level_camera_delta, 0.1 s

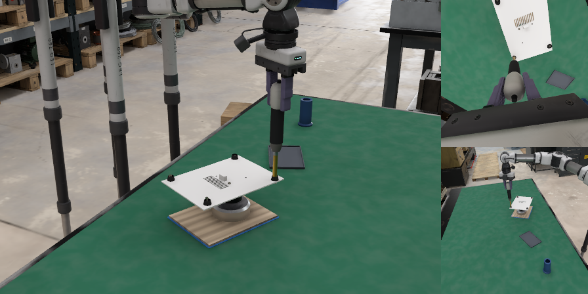R 119 390 1121, 1 100 0, -54 0 84, 35. Base. Camera 670, 0 40 92, 100 1 0

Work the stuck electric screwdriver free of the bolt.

R497499497500500499490 B500500500
